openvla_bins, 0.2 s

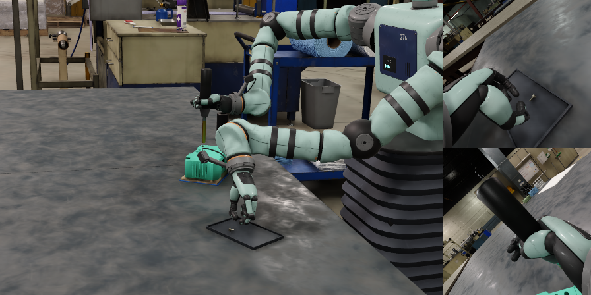R -69 -121 1769, -51 20 -84, -86 -12 50, 0, tips 13 59 90, 17 35 101, 4 29 100. L 38 168 1420, -19 97 14, -51 -21 83, 5, tips 15 -27 90, 15 -52 92, 5 -37 62. Base. Camera 566, 3 -96 -27

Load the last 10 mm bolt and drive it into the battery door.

128 128 128 128 128 128 0 128 128 128 128 128 128 128 128 129 121 135 125 127 124 129 15 128 128 128 128 128 128 128 128 128 128 128 128
